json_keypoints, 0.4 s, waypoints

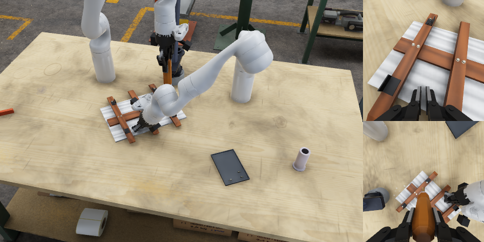R 247 33 267, 0 1 -100, 99 -12 0, 30. L 369 -56 33, -31 -48 -82, -87 50 4, 8. Camera 1254 307 1014, -69 -15 -71, -21 98 0
{"right": {"points": [247.4, 32.5, 387.4, 222.4, 36.4, 267.4, 272.5, 30.5, 267.4]}, "left": {"points": [406.2, 1.8, 131.0, 356.6, -49.4, 33.5, 380.8, -63.3, 32.4]}}

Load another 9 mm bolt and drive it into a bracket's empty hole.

{"right": {"points": [210.0, -3.0, 385.9, 200.4, -0.7, 265.8, 220.3, -3.0, 265.9]}, "left": {"points": [406.2, 3.5, 127.6, 356.6, -47.0, 29.6, 381.9, -61.3, 28.5]}}
